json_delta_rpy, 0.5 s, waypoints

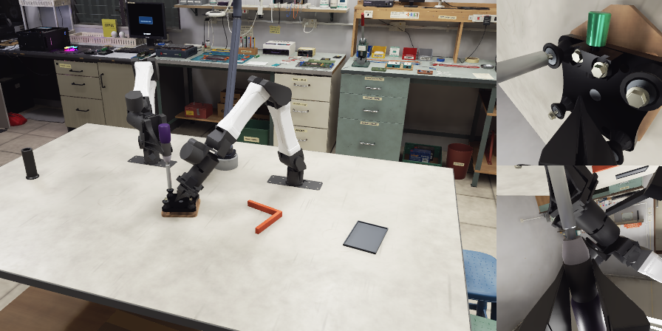R 342 -66 192, 45 88 -14, -89 45 0, 31. L 381 -16 43, 35 -55 -76, -9 78 -61, 0. Camera 1578 656 777, -86 -30 -41, -33 94 -1

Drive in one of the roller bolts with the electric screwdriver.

{"right": {"position": {"x": 0.3, "y": 0.4, "z": -0.7}, "rotation": {"roll": 0.0, "pitch": 0.0, "yaw": 0.1}, "grip": 0.28}, "left": {"position": {"x": -0.1, "y": 0.1, "z": 0.0}}}
